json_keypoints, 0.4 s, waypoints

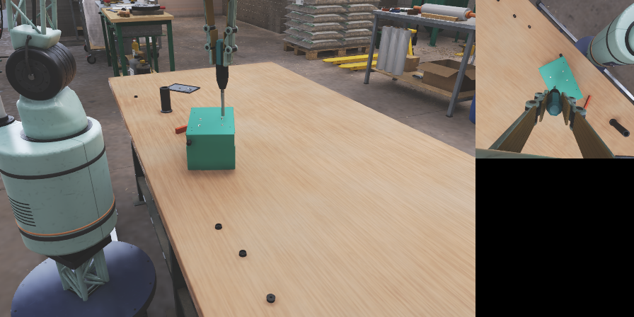R 296 -410 310, 0 0 -100, 5 100 0, 33. Base. Camera -607 -960 538, 78 43 -46, 48 -88 0
{"arm": {"points": [296.5, -409.5, 430.5, 295.0, -436.7, 310.6, 297.7, -383.4, 310.3]}, "base": [0.0, 0.0, 0.000]}

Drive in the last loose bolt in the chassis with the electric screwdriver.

{"arm": {"points": [293.3, -409.2, 430.2, 291.5, -429.5, 310.2, 293.5, -389.2, 310.2]}, "base": [-0.2, 0.1, 0.000]}
